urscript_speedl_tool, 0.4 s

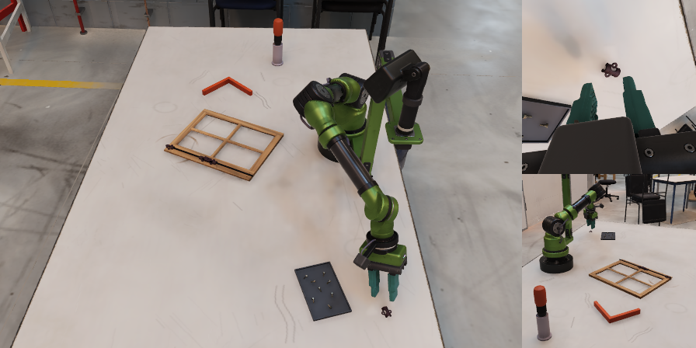R 282 988 635, 12 92 -36, 84 -29 -45, 32. Camera 1043, 0 69 72, 100 1 0

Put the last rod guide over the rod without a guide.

speedl(in_tool([0.005, 0.010, 0.008, -0.15, -0.42, -1.22]), a=5)
rq_move(167)
